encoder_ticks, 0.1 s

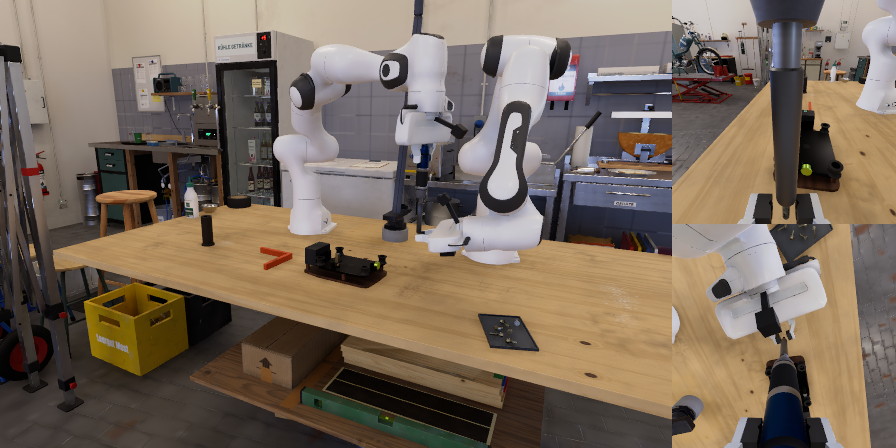R joints 33 35 34 69 -19 82 -10, 464 230 1125, 0 0 -100, 97 -26 0, 30. L joints -29 17 18 146 79 79 19, 464 238 922, 9 -98 -15, -100 -9 0, 16. Camera 1516 540 1229, -86 -45 -25, -47 88 0
2423,2450,2435,2828,1830,2976,1931,30,1719,2240,2255,3707,2951,2944,2264,16

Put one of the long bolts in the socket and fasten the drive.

2424,2449,2436,2821,1831,2982,1931,0,1716,2240,2253,3707,2947,2946,2265,16
